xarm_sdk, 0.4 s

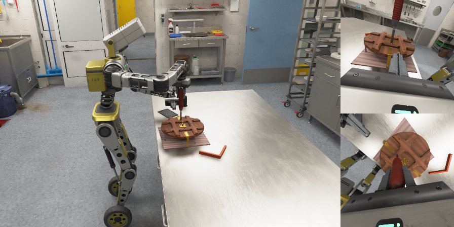R 463 -105 263, 0 1 -100, 87 -50 0, 31. L 435 50 115, 0 -99 -10, -100 0 1, 2. Base. Camera 214 -1779 926, 10 90 -42, 99 -11 -1
right.set_servo_cartesian([462.5, -104.7, 262.8, -179.8, -0.2, 60.1])
right.set_gripper_position(238)
left.set_servo_cartesian([435.4, 50.3, 114.7, 176.8, -84.1, -86.7])
left.set_gripper_position(13)
base.move(0.0, 0.0, 0.0)

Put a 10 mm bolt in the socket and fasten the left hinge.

right.set_servo_cartesian([461.8, -103.9, 259.5, -179.9, -0.2, 60.2])
right.set_gripper_position(0)
left.set_servo_cartesian([435.3, 50.4, 114.8, 176.8, -84.1, -86.8])
left.set_gripper_position(0)
